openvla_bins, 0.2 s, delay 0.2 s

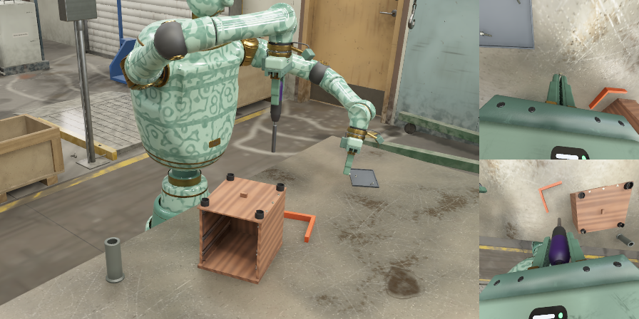R 103 -168 1390, -3 92 40, -34 37 -87, 31. L 375 41 1765, -22 96 16, -18 12 -98, 2. Base. Camera 809, 3 -92 -40

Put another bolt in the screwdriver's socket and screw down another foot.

128 128 128 128 128 128 48 107 124 106 92 163 143 11 128 128 128
